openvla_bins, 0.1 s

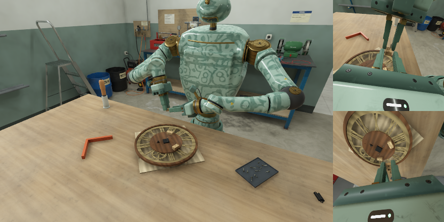R -1 -18 861, 22 96 16, 53 -25 81, 15. L 34 -9 841, -81 8 58, 55 -26 79, 24. Base. Camera 578, -1 -87 -49

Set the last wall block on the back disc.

128 128 128 128 128 128 0 135 127 123 128 128 128 57 128 128 128
